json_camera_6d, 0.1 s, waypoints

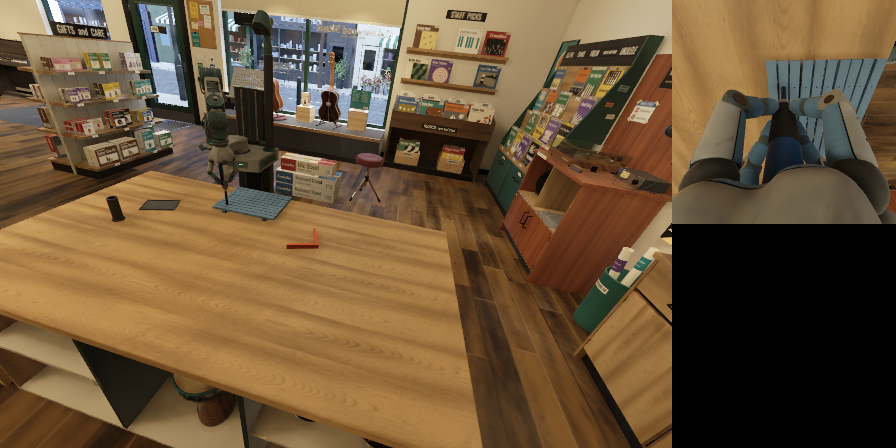R -515 -204 1292, -10 85 51, 85 -20 49, 25, tips 0 -23 156, 23 0 155, 0 22 156, -21 0 156. Base. Camera 695, 10 -85 -51
{"arm": {"position": [-0.515, -0.204, 1.292], "rotation": [-0.522, -0.486, 0.701, 0.847, -0.197, 0.494], "gripper": 0.025, "thumb": [0.000, -0.023, 0.156], "index": [0.023, 0.000, 0.155], "middle": [0.000, 0.022, 0.156], "ring": [-0.021, 0.000, 0.156]}, "base": [0.000, 0.000, 0.000]}

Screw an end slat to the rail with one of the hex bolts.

{"arm": {"position": [-0.515, -0.201, 1.294], "rotation": [-0.515, -0.487, 0.705, 0.851, -0.194, 0.488], "gripper": 0.011, "thumb": [0.001, -0.007, 0.148], "index": [-0.009, -0.003, 0.134], "middle": [0.004, -0.001, 0.143], "ring": [0.000, -0.003, 0.144]}, "base": [0.000, 0.000, 0.000]}
